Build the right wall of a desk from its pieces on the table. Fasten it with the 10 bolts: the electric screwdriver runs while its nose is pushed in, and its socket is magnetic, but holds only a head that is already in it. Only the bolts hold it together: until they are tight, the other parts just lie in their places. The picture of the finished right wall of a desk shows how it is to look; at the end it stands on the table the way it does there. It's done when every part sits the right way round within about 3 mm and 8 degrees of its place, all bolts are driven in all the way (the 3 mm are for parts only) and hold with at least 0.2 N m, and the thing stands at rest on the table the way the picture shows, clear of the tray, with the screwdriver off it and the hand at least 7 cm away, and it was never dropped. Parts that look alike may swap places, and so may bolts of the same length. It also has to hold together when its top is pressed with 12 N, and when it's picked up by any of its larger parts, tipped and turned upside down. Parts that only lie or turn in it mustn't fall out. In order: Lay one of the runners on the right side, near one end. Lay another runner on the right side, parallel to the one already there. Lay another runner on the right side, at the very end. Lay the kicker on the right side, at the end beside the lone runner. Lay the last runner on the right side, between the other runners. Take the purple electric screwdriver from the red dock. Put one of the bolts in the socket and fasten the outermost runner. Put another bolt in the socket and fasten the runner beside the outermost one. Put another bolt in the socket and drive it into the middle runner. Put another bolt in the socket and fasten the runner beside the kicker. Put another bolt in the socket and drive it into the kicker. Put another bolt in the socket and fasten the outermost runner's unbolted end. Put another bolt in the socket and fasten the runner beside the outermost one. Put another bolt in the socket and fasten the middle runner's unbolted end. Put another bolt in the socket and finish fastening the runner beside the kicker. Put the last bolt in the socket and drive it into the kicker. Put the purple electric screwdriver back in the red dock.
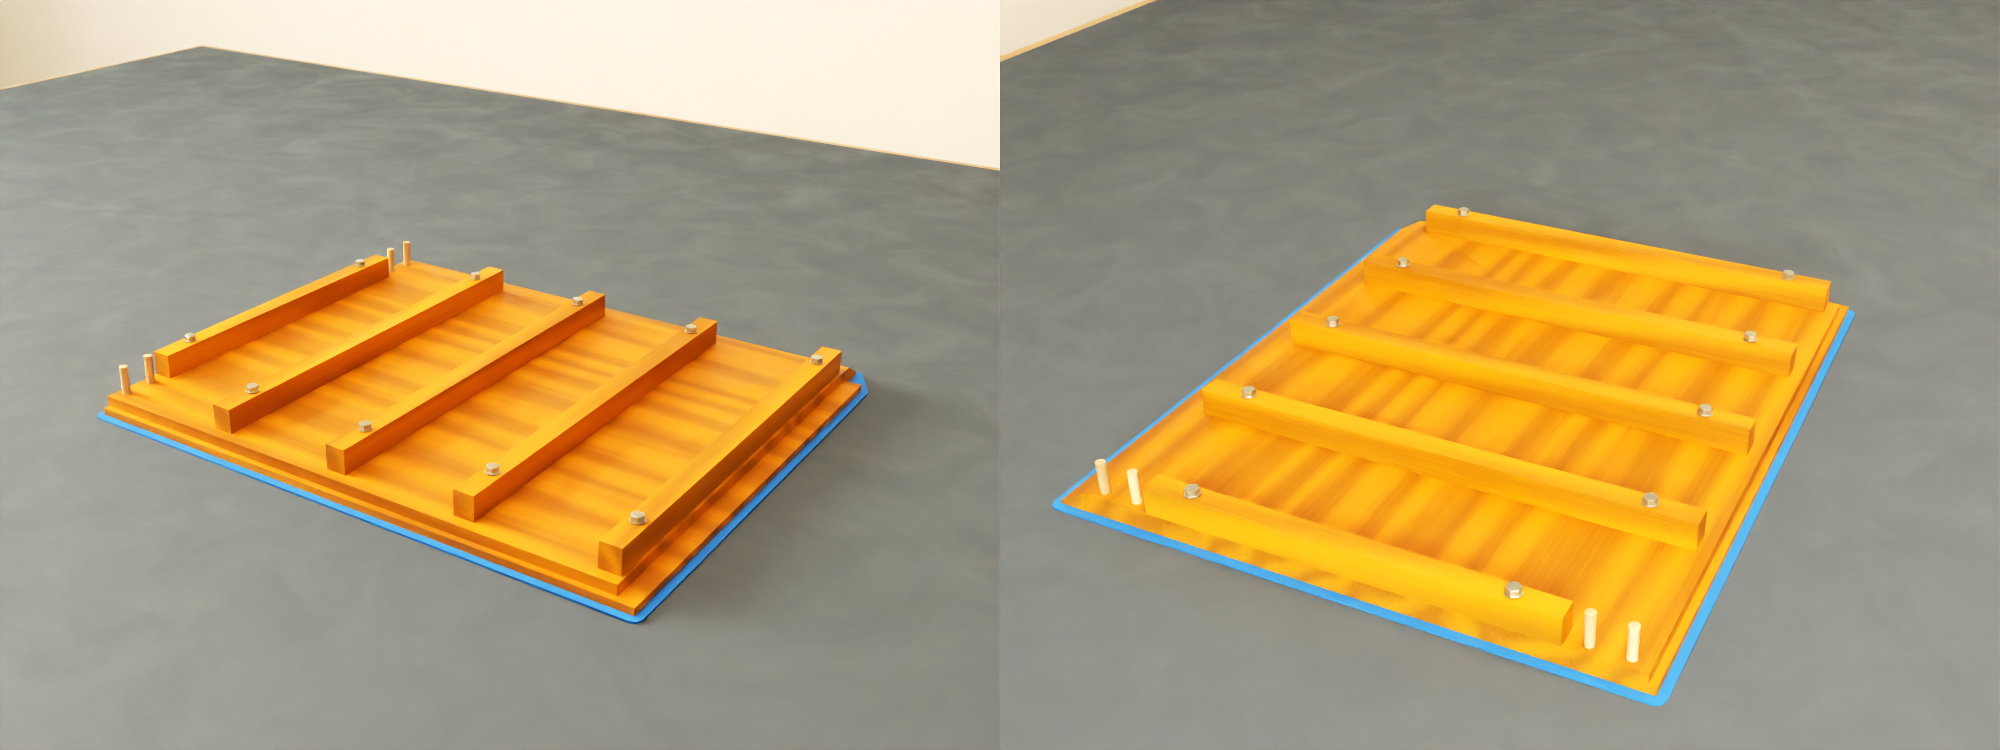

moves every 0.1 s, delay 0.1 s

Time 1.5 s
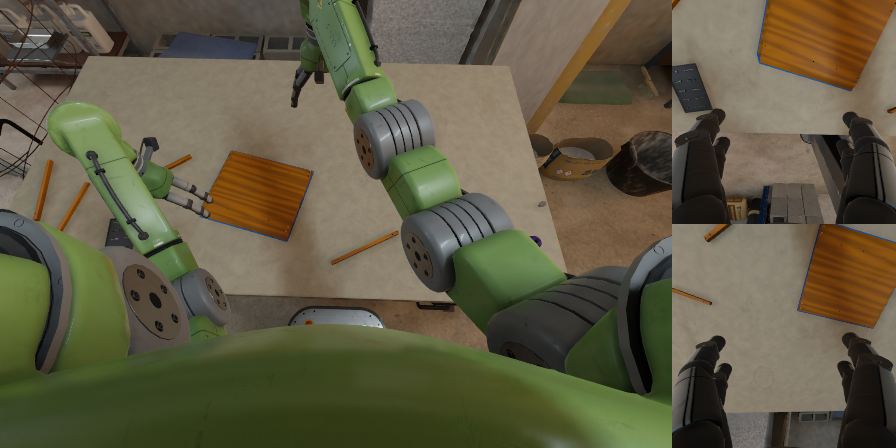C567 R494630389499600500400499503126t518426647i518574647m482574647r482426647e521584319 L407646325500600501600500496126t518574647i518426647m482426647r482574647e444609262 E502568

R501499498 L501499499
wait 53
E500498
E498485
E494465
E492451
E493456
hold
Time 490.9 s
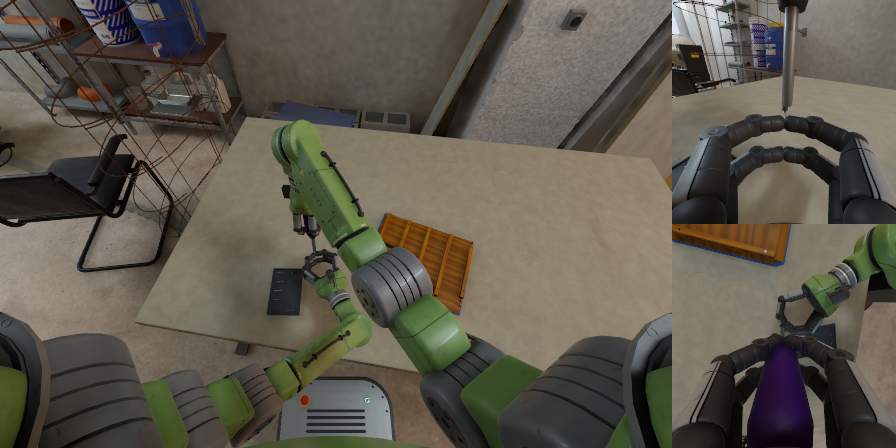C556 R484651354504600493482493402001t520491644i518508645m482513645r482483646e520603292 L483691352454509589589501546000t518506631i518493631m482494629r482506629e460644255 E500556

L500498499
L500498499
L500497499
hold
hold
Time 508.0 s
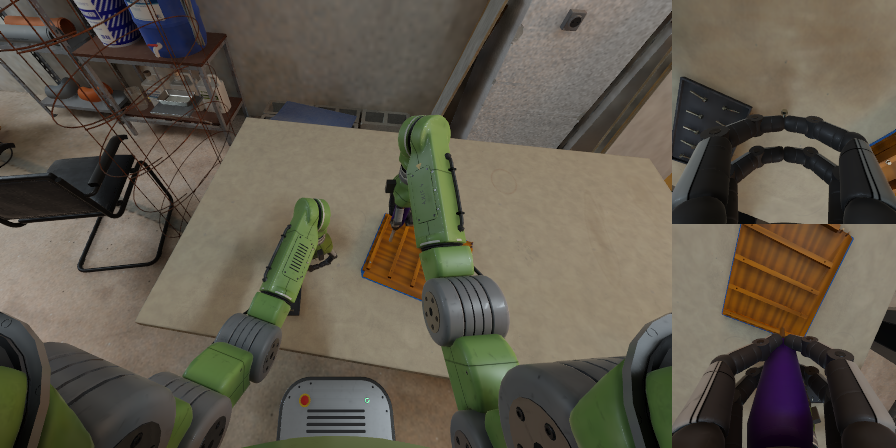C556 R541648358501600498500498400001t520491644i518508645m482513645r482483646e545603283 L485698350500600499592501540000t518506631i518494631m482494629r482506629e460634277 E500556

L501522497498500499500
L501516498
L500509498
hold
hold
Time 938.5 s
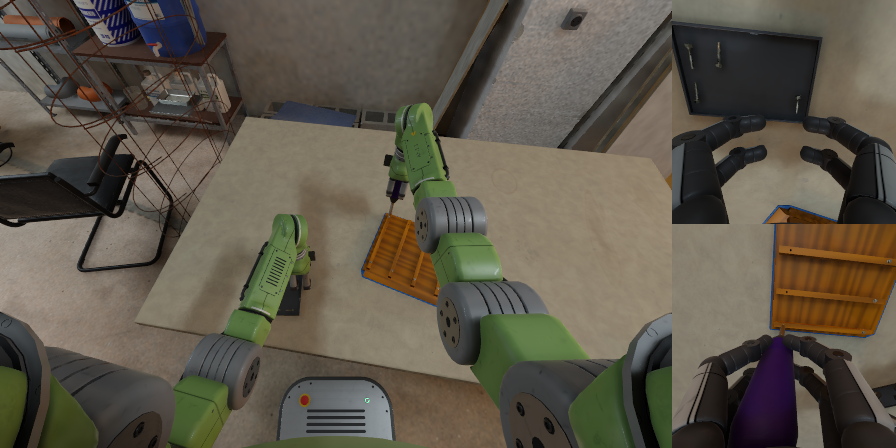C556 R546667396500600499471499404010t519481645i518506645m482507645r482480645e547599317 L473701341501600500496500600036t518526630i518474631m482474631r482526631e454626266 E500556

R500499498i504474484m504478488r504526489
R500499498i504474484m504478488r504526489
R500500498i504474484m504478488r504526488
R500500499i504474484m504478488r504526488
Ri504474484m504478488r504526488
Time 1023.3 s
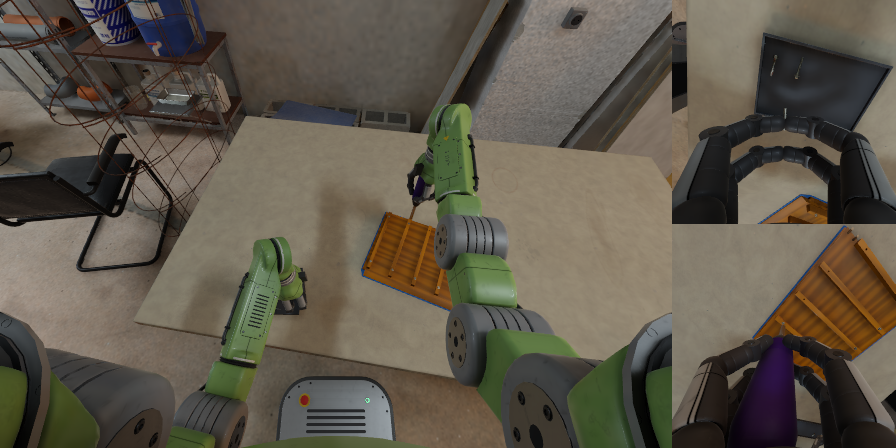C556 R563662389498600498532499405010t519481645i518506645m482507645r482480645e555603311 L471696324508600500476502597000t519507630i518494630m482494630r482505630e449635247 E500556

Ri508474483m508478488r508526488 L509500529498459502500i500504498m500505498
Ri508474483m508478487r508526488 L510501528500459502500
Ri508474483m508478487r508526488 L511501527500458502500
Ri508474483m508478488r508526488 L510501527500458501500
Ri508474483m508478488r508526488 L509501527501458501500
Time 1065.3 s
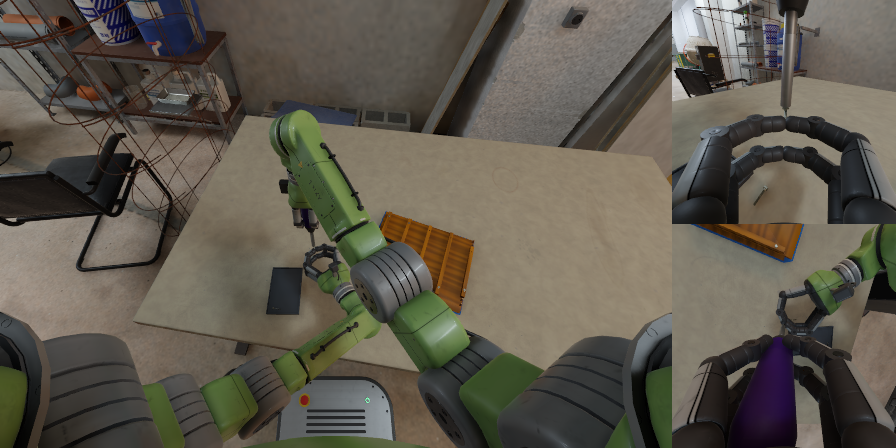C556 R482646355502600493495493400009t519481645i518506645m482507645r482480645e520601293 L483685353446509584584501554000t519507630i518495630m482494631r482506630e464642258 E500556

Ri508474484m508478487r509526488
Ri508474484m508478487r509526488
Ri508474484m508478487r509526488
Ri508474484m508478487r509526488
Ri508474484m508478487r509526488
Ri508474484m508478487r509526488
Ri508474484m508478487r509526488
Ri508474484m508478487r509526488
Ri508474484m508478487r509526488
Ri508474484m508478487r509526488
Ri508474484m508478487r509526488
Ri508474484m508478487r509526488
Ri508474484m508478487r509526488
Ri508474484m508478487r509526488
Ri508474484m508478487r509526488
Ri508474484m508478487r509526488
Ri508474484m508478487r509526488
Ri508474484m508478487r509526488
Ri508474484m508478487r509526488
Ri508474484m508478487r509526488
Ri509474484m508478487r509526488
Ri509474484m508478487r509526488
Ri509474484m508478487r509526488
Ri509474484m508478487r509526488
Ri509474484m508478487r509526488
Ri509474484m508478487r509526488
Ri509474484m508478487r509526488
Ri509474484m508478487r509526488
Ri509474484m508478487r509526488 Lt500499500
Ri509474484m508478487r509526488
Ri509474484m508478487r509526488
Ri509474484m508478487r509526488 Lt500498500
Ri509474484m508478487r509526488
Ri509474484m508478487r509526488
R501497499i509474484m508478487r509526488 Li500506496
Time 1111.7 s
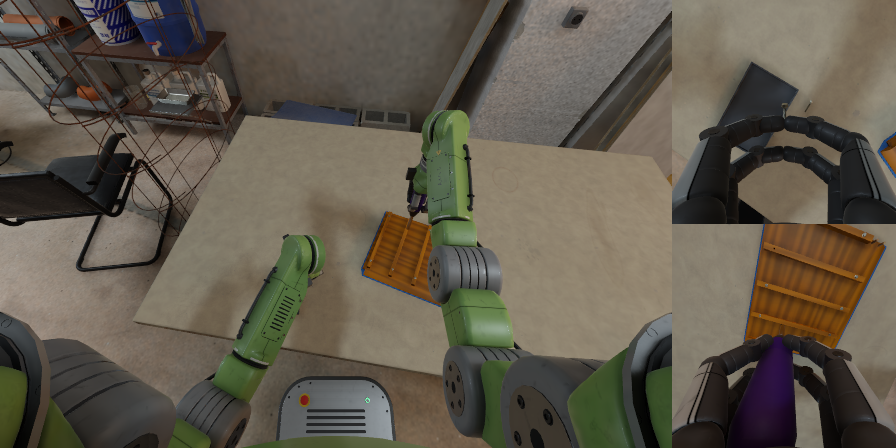C556 R555656375499600498489498401009t519481645i518506645m482506645r482480645e551609299 L474685334484595527588501547000t519507630i518494630m482494630r482506630e450632247 E500556

R462490489499502500500i506474484m506476485r506526488 L509503510516500507500
R463490489499503500500i506474484m506476485r506526488 L509503510516501508500m500505498
R465491489499503500500i506474484m506476485r506526488 L508503511516501508500
R465491489499503500500i506474484m506476485r506526488 L507503512516500508500
R463490490499502500500i506474484m506476485r506526488 L506503511515500508500
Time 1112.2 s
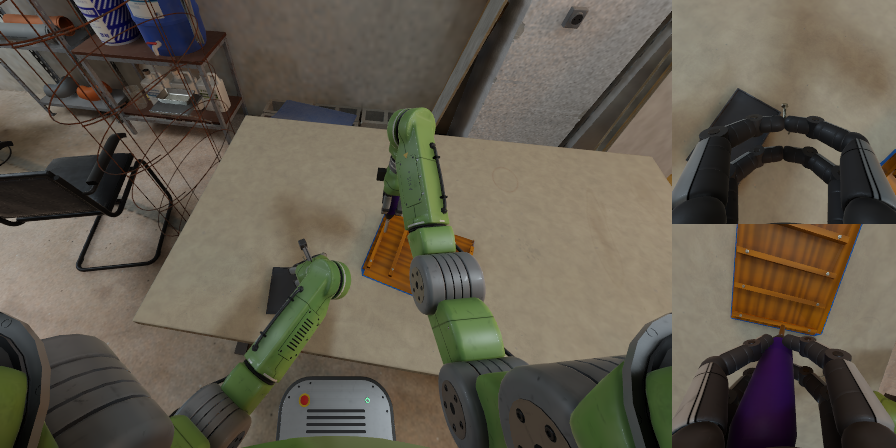C556 R536652370500600496484496401009t519481645i518506645m482506645r482480645e543609295 L479687341472580553589501546000t519506630i518494630m482494630r482506630e449635246 E500556

R462490490499502500500i506474484m506476485r506526488 L506503510515500508500
R463490489499503500500i506474484m506476485r506526488e485490497 L506503509516500508500
R463489489500503500500i506474484m506476485r506526488 L505504508516500508500
R463489489500502500500i506474484m506476485r506526488e485486498 L504504508516501508500
R463489490499502500500i506474484m506476485r506526488 L503504507515501508500t500498499
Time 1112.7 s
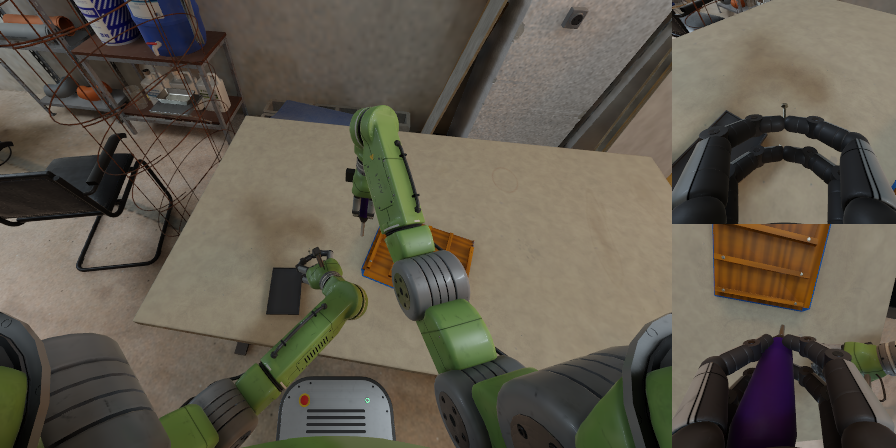C556 R517649364500600495479495402009t519481645i518506645m482506645r482480645e535606293 L482689347461558572588501547000t519506630i518494630m482494630r482506630e452638248 E500556

R464488491499503500500i506474484m506476485r506526488 L503502507515500508500
R464490490500503500500i506474484m506476485r506526488e484488501 L502502506515500508500
R463491489500503500500i506474484m506476485r507526488 L501502505515500507500e509508507
R464493488i506474484m506476485r507526488 L499502503515501507500
R467496488499502500500i506474484m506476485r507526488 L498501502514500507500
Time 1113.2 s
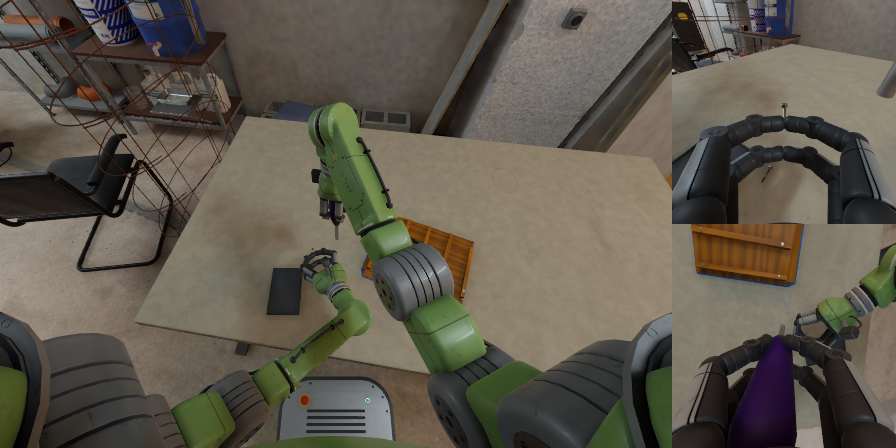C556 R497644360501600494474495403009t519481645i518506645m482506645r482480645e527600293 L483690352455530584588501547000t519506630i518494630m482494630r482506630e456641252 E500556

R471500490i506474484m506476485r507526488 L499500502512500506500
R477505492i506474484m506476485r507526488 L500501501509500505500
R485507493i506474484m506476485r507526488 L500501500505500503500
R492507493i506474484m506476485r507526488 L500500500502500502500
Ri506474484m506476485r507526488 L500499499501500501500
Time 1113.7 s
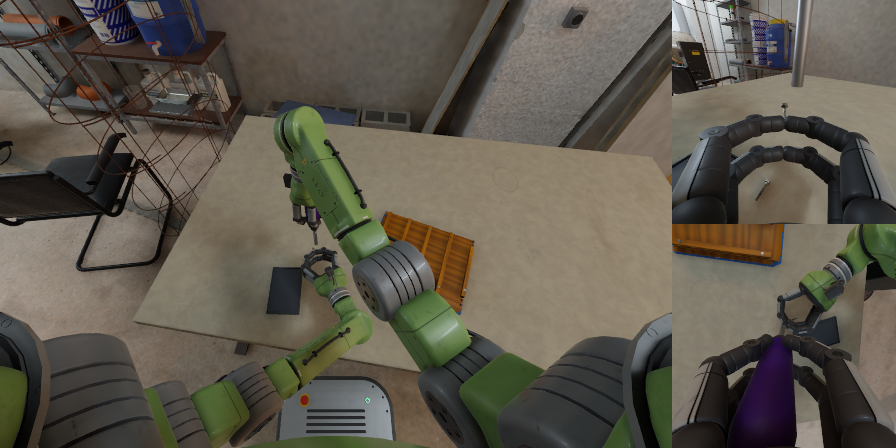C556 R484645355501600493473493404009t519481645i518506645m482506645r482480645e520601293 L483689353453510588588500547000t519506630i518494630m482494630r482506630e461642255 E500556

R500500497i506474484m506476485r507526488
Ri506474484m506476485r507526488
Ri506474484m506476485r507526488
Ri506474484m506476485r507526488
Ri506474484m506476485r507527488
Ri506474484m506476485r507527488
Ri506474484m507476485r507527488
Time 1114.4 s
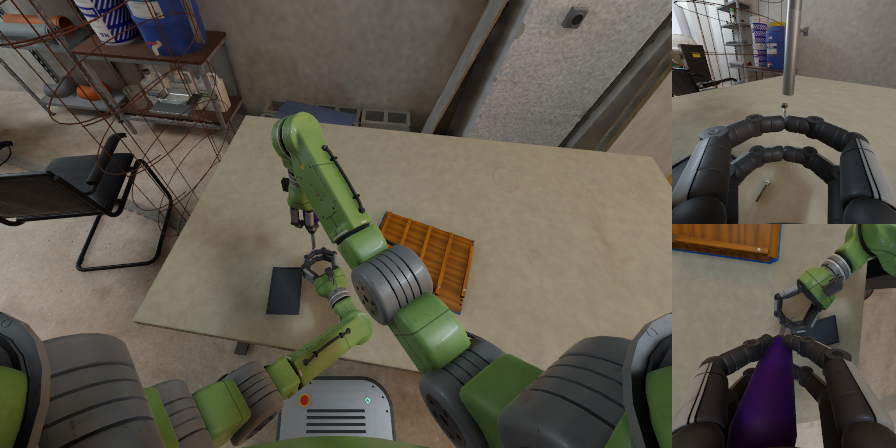C556 R483647354501600493473493404009t519481645i518506645m482506645r482480645e520602293 L483689353453509588588501547000t519506630i518494630m482494630r482506630e461642256 E500556

Ri506474484m507476485r507527488
Ri506474484m507476485r507527488
Ri506474484m507476485r507527488
Ri506474484m507476485r507527488
Ri506474484m507476485r507527488 Li500505497
Ri506474484m507476485r507527488
Ri506474484m507476485r507527488
Ri506474484m507476485r507527488
Ri506474484m507476485r507527488
Ri506474484m507476485r507527488
Ri506474484m507476485r507527488
Ri506474483m507476485r507527487
Ri506474483m507476485r507527487
Ri506474484m507476485r507527488
Ri506474484m507476485r507527488
Ri506474483m507476485r507527487
Ri506474483m507476485r507527487
Ri506474483m507476485r507527487 L501498499500499500500
Ri506474484m507476485r507527488 L502497499500495500500
Ri506474483m507476485r507527487 L503497499500492500500
Ri506474483m507476485r507527487 L503497499500491500500
Ri507474483m507476485r507527487 L503496499500491500500
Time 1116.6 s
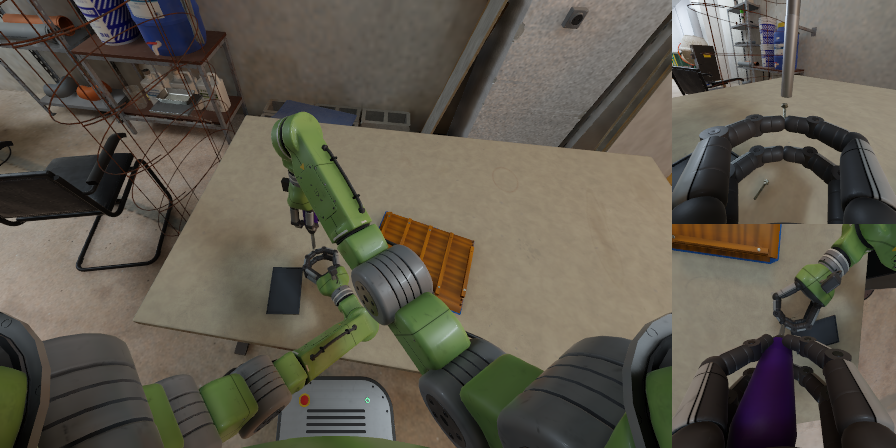C556 R483647354501600493473493404009t519481645i518506645m482506645r482480645e520602293 L483689353447509584585501553000t519506630i518494630m482494630r482506630e464641258 E500556

Ri507474483m507476485r507527487 L503495499500490500500
Ri507474483m507476485r507527487 L502495499500492500500
Ri507474483m507476485r507527487 L501496499
Ri507474483m507476485r507527487 L500497498
Ri507474483m507476485r507527487 L499497498
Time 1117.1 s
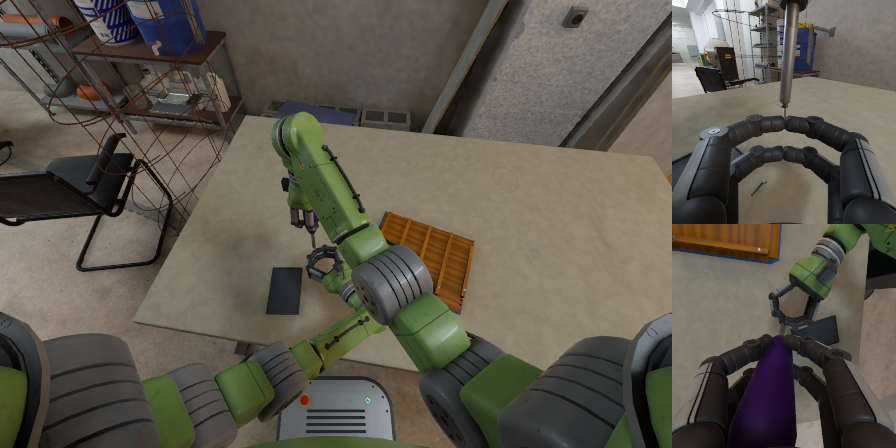C556 R483647354501600493473493404009t519481645i518506645m482506645r482480645e520602292 L483687353437509577578501563000t519506630i518494630m482494630r482506630e471639263 E500556

Ri507474483m507476485r507527487 L499497499
Ri507474483m507476485r507527487
Ri507474483m507476485r507527487 L501498499
Ri507474483m507476485r507527487 L501498499
Ri507474483m507476485r507527487 Li500505496
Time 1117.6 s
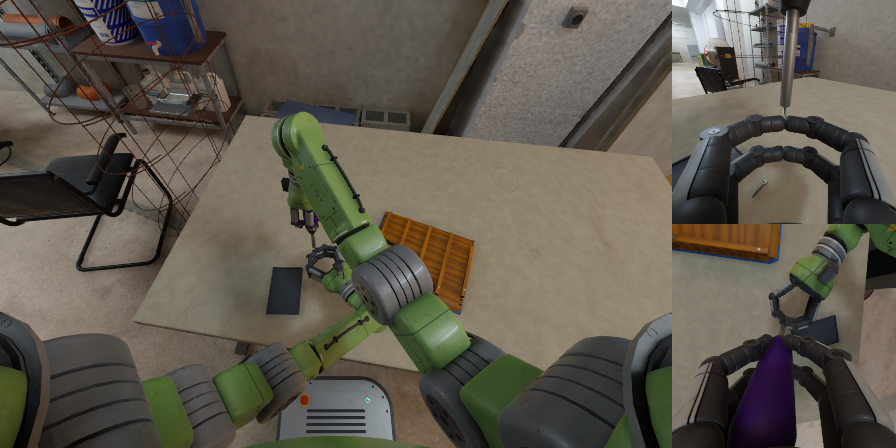C556 R483647354501600493473493404009t519481645i518506645m482506645r482480645e520602292 L484686353437509577578501563000t519506630i518494630m482494630r482506630e471639263 E500556

Ri507474484m507476485r507527487
Ri507474484m507476485r507527487
Ri507474483m507476485r507527487
Ri507474483m507476485r507527487
Ri507474484m507476485r507527487
Ri507474484m507476485r507527487
Ri507474484m507476485r507527487
Ri507474484m507476485r507527487
Ri507474484m507476485r507527487
Ri507474484m507476485r507527487
Ri507474484m507476485r507527487
Ri507474484m507476485r507527487
Ri507474484m507476485r507527487
Ri507474484m507476485r507527487
Ri507474484m507476485r507527487
Ri507474484m507476485r507527487
Ri507474484m507476485r507527487
Ri507474484m507476485r507527487
Ri507474484m507476485r507527487
Ri507474484m507476485r507527487
Ri507474484m507476485r507527487
Ri507474484m507476485r507527487
Ri507474484m507476485r507527487 Lt500498500
Ri507474484m507476485r507527487
Ri507474484m507476485r507527487
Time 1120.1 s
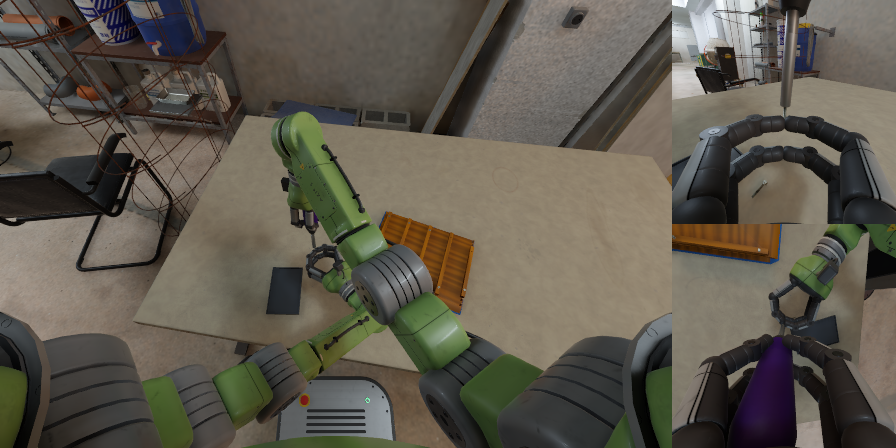C556 R483647354501600493473493404009t519481645i518506645m482506645r482480645e520602292 L484686353437509577578501563000t519506630i518494630m482494630r482506630e471639263 E500556

Ri507474484m507476485r507527487
Ri507474484m507476485r507527487
Ri507474484m507476485r507527487
Ri507474484m507476485r507527487
Ri507474484m507476485r507527487
Ri507474484m507476485r507527487
Ri507474484m507476485r507527487
R500498499i507474484m507476485r507527487 L500500499
R499496499i507474484m507476485r507527487 L500501499
R499494499i507474484m507476485r507527487 L500502499
R499491500501500500500i507474484m507476485r507527487 L500504498
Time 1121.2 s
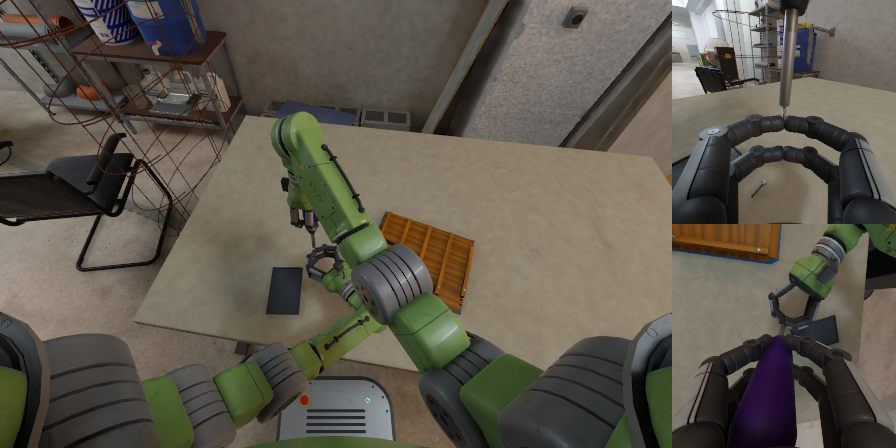C556 R483646354501600493473493404009t519481645i518506645m482506645r482480645e520602293 L484686353437509577578501563000t519506630i518493630m482494630r482506630e471639263 E500556

R499490500i507474484m507476485r507527487 L501505498
R501490500i507474484m507476485r507527487 L500505498i500504498m500504498r500496498
R512492500i507474484m507476485r507527487e507490499 L493503499496505498500t500501500i500501500m500501499r500499499
R526494501i507474484m507476485r507527487 L487500499492510496500t500504500i500496501m500497500r500503500e462508474
R539496502i507474483m507476485r507527487e520495495 L482498498489515493500t500506500i500493501m500495500r500506500
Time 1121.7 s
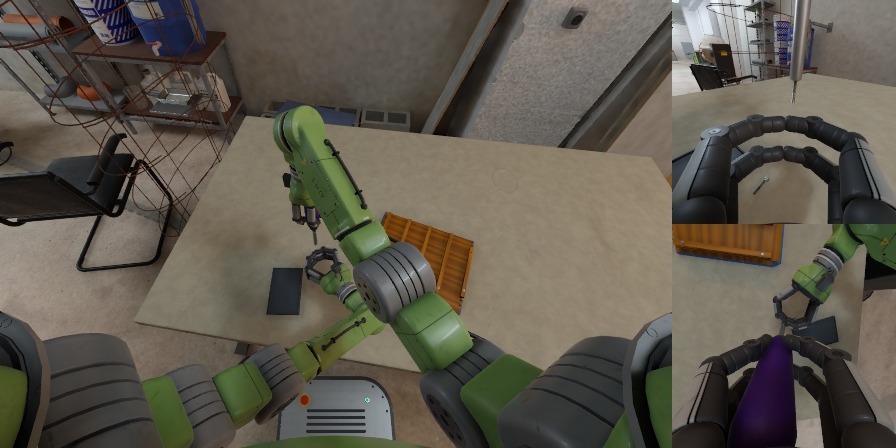C556 R486645355501600493473494404009t519481645i518506645m482506645r482480645e521601292 L482691352441513580580502559000t519506630i518495630m482493630r482506630e470641262 E500556

R547499503i507474484m507476485r507527487 L480498497488518492500t500503500i500496501m500498500r500503500e446509457
R550497507i507474484m507476485r507527487 L483496496486516490500t500504500i500495500m500495500r500505500
R553506507i507474484m507476485r507527487 L487499494484513489500i500497500m500497500r500503500
R553505509i507474483m507476485r507527487 L494497495483508487500t500503500i500496500m500496500r500503500
R553508508i507474484m507476486r507527487e521500499 L498499493481504487500
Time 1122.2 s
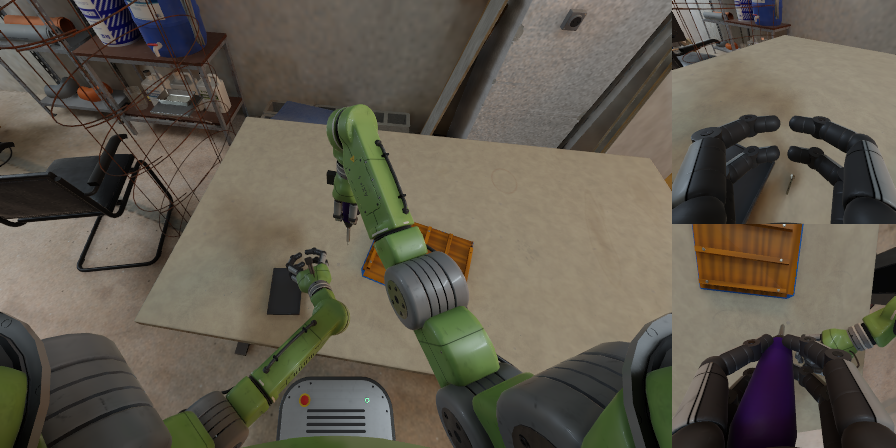C556 R511645359500600494473494404009t519481645i518506645m482506645r482480645e533601290 L475691352467543584593499537009t519513630i518488630m482488630r482512630e448642244 E500556

R552509509i507474484m507476486r507527487 L503499493480501487500i500499500e500490497
R551510509i507474484m507477486r507527487 L505500492480498487500
R550511506i507474484m507477486r507527487 L506502490479496487500
R550506505501500500500i507474484m507477486r507527487 L507499491478495487500
R552505504i507474484m507477486r507527487 L508501491478495488500
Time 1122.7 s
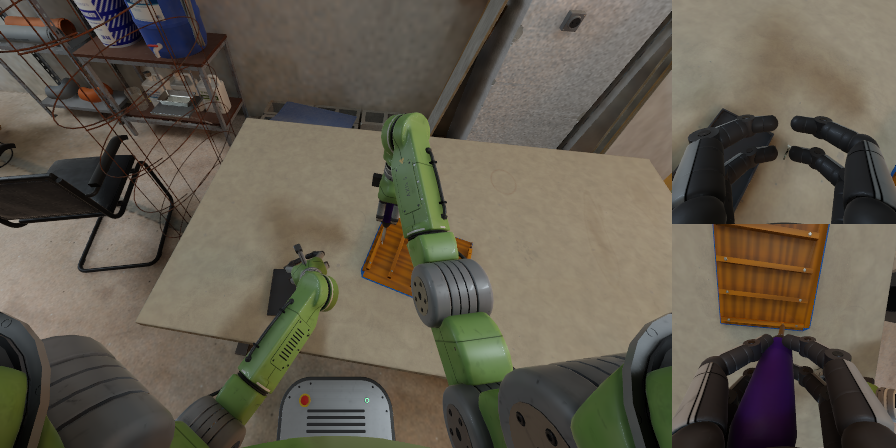C556 R537653363500600493473494404009t519481645i518506645m482506645r482480645e543605290 L476694347480576562591491541011t519514630i518486630m482486630r482513630e447640242 E500556

R553503504502500500500i507474484m507477486r507527487 L508501491478494489500
R552502506i507474484m507477486r507527487 L507501492477494490500
R551502508502500500500i507474484m507477486r507527487 L507501493477493490500e513489531
R551501508502500500500i507474484m507477486r507527487 L507502493477493490500
R551501507502500500500i507474484m507477486r507527487 L507504492477493491500
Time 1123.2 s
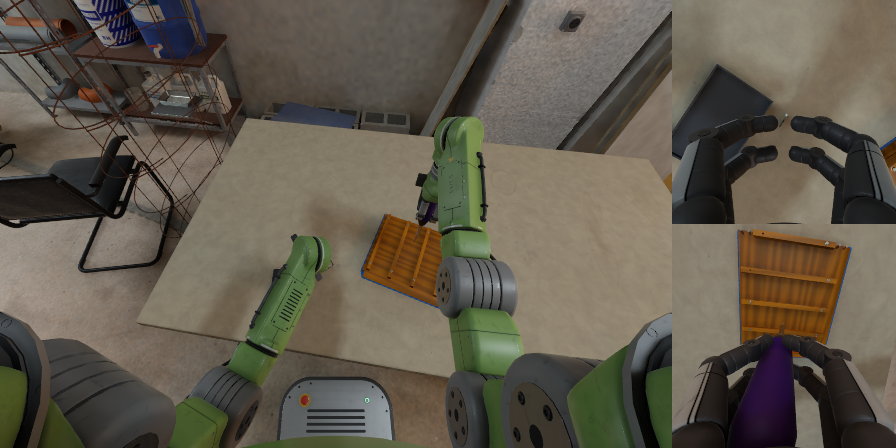C556 R564656367499600496473495404009t519481645i518506645m482506645r482480645e553606292 L481697342492596526584493554011t519514630i518486630m482486630r482513630e453637254 E500556

R551501507502500500500i507474484m507477486r507527487 L506511492480494493500
R550499508503500500500i507475484m507477486r507527487 L505516494484495495500
R546500506i507475484m507477486r507527487 L503515496491497497500
R540501504502500500500i507475484m507477486r507527487 L501510499
R526503501i507475484m507477486r507527487
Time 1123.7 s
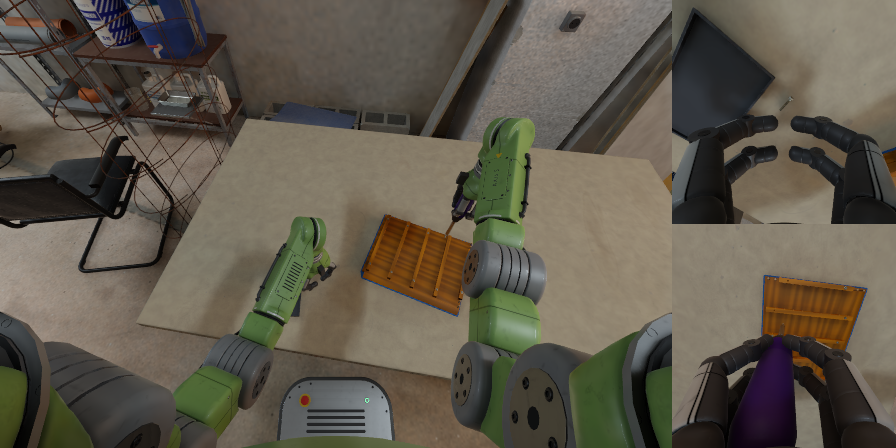C556 R590658370498600498473498404009t519481645i518506645m482506645r482480645e564604296 L483704339500600498579501562011t519514630i518486630m482486630r482513630e456635266 E500556

R512503500i507475484m507477486r507527487
R502502500i507475484m507477486r507527487
R499498500i507475484m507477486r507527487
Ri507475484m507477486r507527487 L499500499
Ri507475484m507477486r507527487
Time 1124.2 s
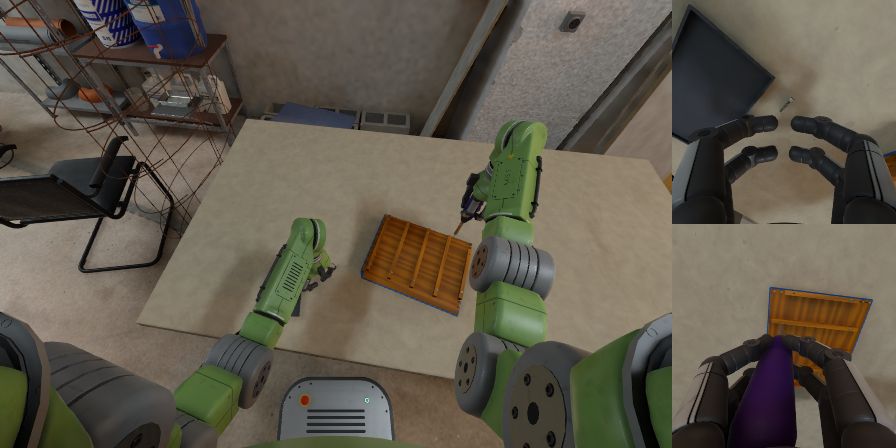C556 R596660371498600499473498404009t519481645i518506645m482506645r482480645e568604298 L483704339501600499579500562011t519514630i518486630m482486630r482513630e456635267 E500556

Ri507475484m507477486r507527487
Ri507475484m507477486r507527487
Ri507475484m507477486r507527487
R498500499i507475484m507477486r507527487
R498504499i507475484m507477486r507527487
R498506499i507475484m507477486r507527487
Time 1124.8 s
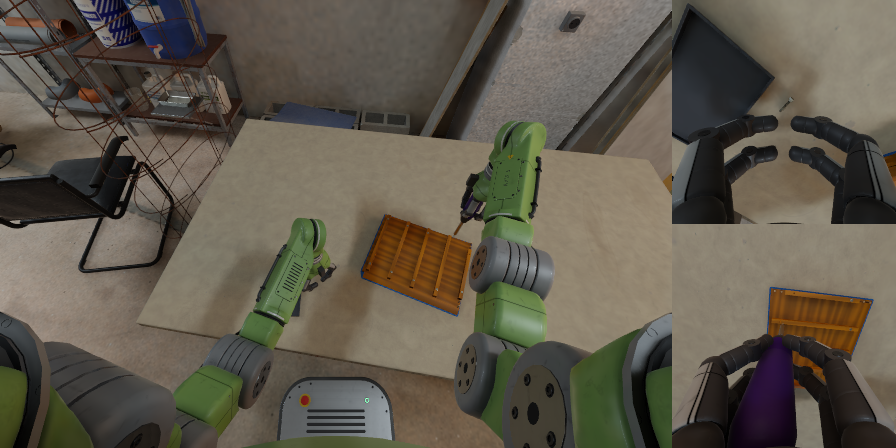C556 R595661371498600499473498404009t519481645i518506645m482506645r482480645e568604298 L484705339500600499579500562011t519514630i518486630m482486630r482513630e456635267 E500556

R498507499i507475484m507477486r507527487
R498506499i507475484m507477486r507527487
R499506499i507475484m507477486r507527487
R499503499i507475484m507477486r507527487
R499501499i507475484m507477486r507527487
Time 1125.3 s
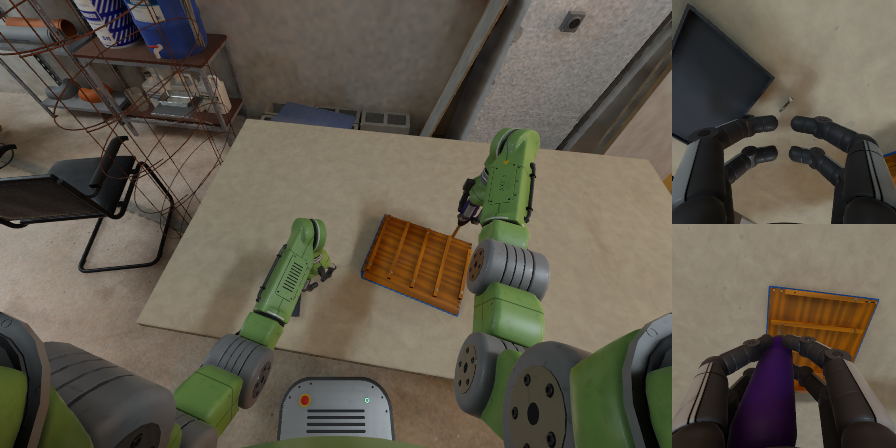C556 R595665372498600499473498404009t519481645i518506645m482506645r482480645e568606298 L484705339500600499579500562011t519514630i518486630m482486630r482513630e456635267 E500556

R498499498i507475484m507477486r507527487
Ri507475484m507477486r507527487
Ri507475484m507477486r507527487
Ri507475484m507477486r507527487
Ri507475484m507477486r507527487
Ri507475484m507477486r507527487
Ri507475484m507477486r507527487
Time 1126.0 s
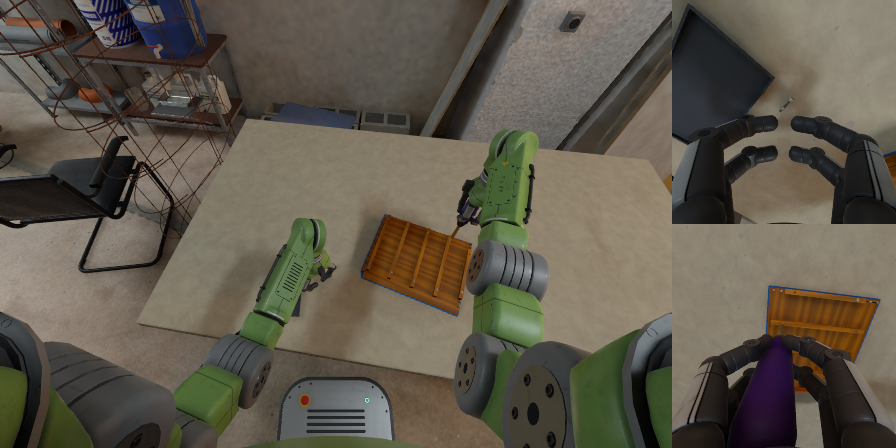C556 R595666372498600499473498404009t519481645i518506645m482506645r482480645e568607298 L484705339500600499579500562011t519514630i518486630m482486630r482513630e456635267 E500556

Ri507475484m507477486r507527487
Ri507475484m507477486r507527487
Ri507475484m507477486r507527487
Ri507475484m507477486r507527487
Ri507475484m507477486r507527487
Ri507475484m507477486r507527487
Ri507475484m507477486r507527487
Ri507475484m507477486r507527487
Ri507475484m507477486r507527487
Ri507475484m507477486r507527487
Ri507475484m507477486r507527487
Ri507475484m507477486r507527487
Ri507475484m507477486r507527487
Ri507475484m507477486r507527487
Ri507475484m507477486r507527487
Ri507475484m507477486r507527487
Ri507475484m507477486r507527487
Ri507475484m507477486r507527487
Ri507475484m507477486r508527487
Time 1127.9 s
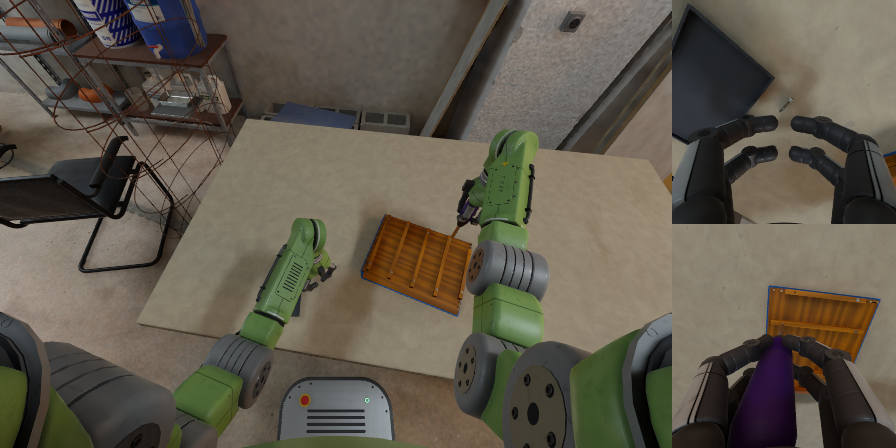C556 R595666372498600499473498404009t519481645i518506645m482506645r482480645e568607298 L484705339500600499579500562011t519514630i518486630m482486630r482513630e456635267 E500556

Ri507475484m507477486r508527487
Ri507475484m507477486r508527487
Ri507475484m507477486r508527487
Ri507475484m507477486r508527487
Ri507475484m507477486r508527487
Ri507475484m507477486r508527487
Ri507475484m507477486r508527487
Ri507475484m507477486r508527487
Ri507475484m507477486r508527487
R499498500i507475484m507477486r508527487
R500498503i507475484m507477486r508527487
R500498505i507475484m507477486r508527487
R500498504i507475484m507477486r508527487
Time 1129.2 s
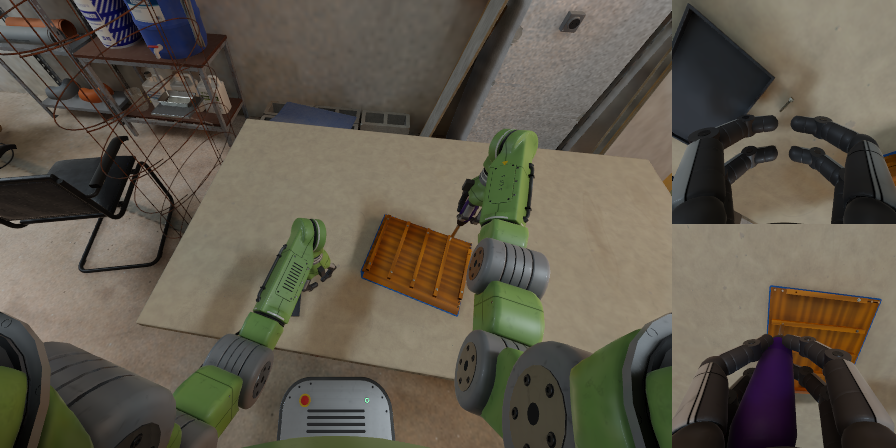C556 R595666373498600499473498404009t519481645i518506645m482506645r482480645e568606299 L484705339500600499579500562011t519514630i518486630m482486630r482513630e456635267 E500556

R500499501i507475484m507477486r508527487
R499500499i507475484m507477486r508527487
R499500498i507475484m507477486r508527487
R498501498i507475484m507477486r508527487
R499502499i507475484m507477486r508527487
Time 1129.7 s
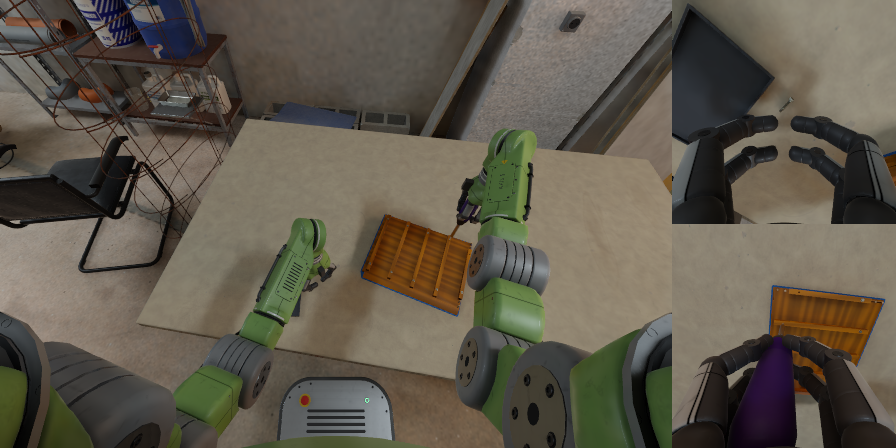C556 R596667373498600499473498404009t519481645i518506645m482506645r482480645e568606300 L484705339500600499579500562011t519514630i518486630m482486630r482513630e456635267 E500556

R499502499i507475484m507477486r508527487
R499501499i507475484m507477486r508527487
Ri507475484m507477486r508527487
R499499499i507475484m507477486r508527487
R499499498i507475484m507477486r508527487
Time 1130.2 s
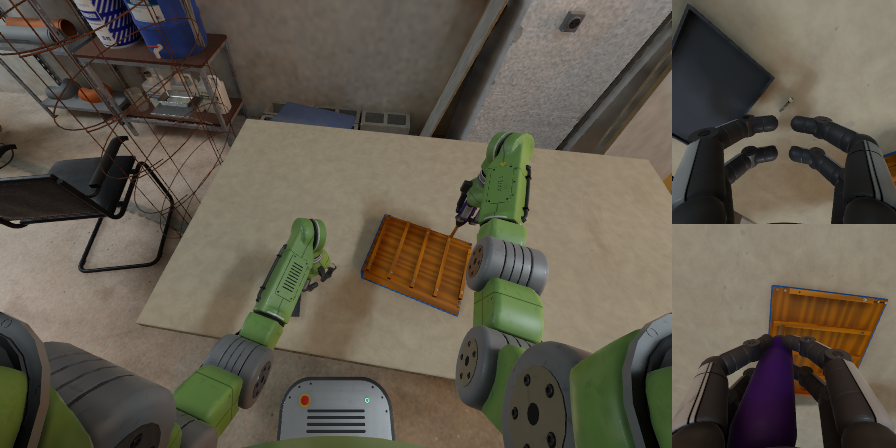C556 R595669374498600499473498404009t519481645i518506645m482506645r482480645e568607300 L484705339500600499579500562011t519514630i518486630m482486630r482513630e456635267 E500556

R499499498i507475484m508477486r508527487
R499499499i507475484m508477486r508527487
R499499499i507475484m508477486r508527487
R499500499i507475484m508477486r508527487
Ri507475484m508477486r508527487
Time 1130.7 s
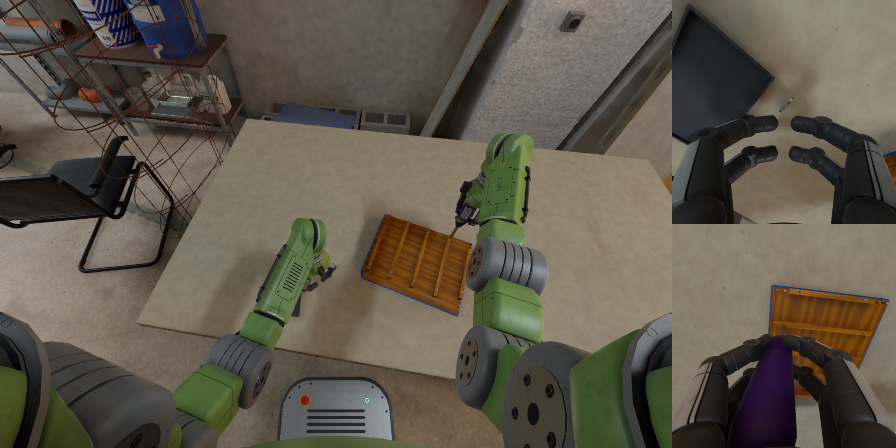C556 R596670374498600499473498404009t519481645i518506645m482506645r482480645e568607300 L484705339500600499579500562011t519514630i518486630m482486630r482513630e456635267 E500556

R499499499i507475484m508477486r508527487
R499499499i507475484m508477486r508527487
Ri507475484m508477486r508527487
R499499499i507475484m508477486r508527487
R499499499i507475484m508477486r508527487
